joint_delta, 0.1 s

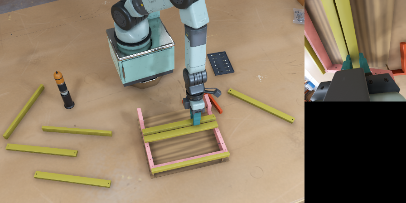R joints -28 46 -7 126 25 -3 96, 388 102 72, 20 -3 -98, -97 12 -21, 26. Camera 1105 -281 1219, -60 17 -78, 33 94 -5

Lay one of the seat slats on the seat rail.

R500500500500500499500514
